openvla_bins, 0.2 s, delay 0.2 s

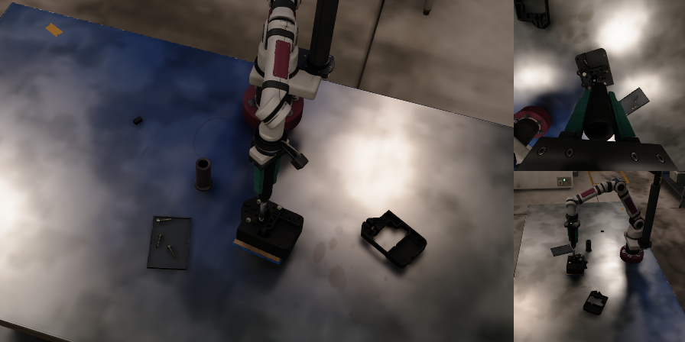R 19 28 1649, -5 60 80, -73 52 -44, 33. Camera 1568, 5 -60 -80

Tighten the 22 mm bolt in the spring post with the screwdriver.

128 131 131 128 128 128 1
